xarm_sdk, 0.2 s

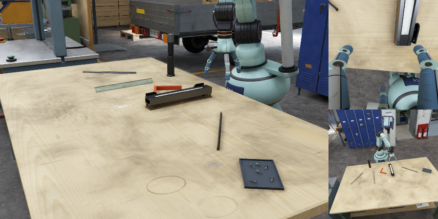R 270 226 115, -1 4 -100, -44 -90 -3, 142, tips 0 -83 146, 71 41 146, -71 41 147. Base. Camera 1171 1424 489, -43 -84 -34, -89 46 -1
arm.set_servo_cartesian([269.6, 225.5, 115.0, -178.4, 1.7, -26.2])
arm.set_gripper_position(850)
arm.move_thumb(0.0, -82.5, 146.4)
arm.move_index(71.2, 41.0, 146.5)
arm.move_middle(-70.6, 40.9, 146.7)
base.move(0.0, 0.0, 0.0)

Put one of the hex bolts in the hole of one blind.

arm.set_servo_cartesian([269.6, 225.5, 114.9, -178.4, 1.7, -26.3])
arm.set_gripper_position(847)
arm.move_thumb(0.0, -81.7, 147.0)
arm.move_index(70.9, 40.7, 146.6)
arm.move_middle(-70.6, 40.8, 146.8)
base.move(0.0, 2.2, 0.0)
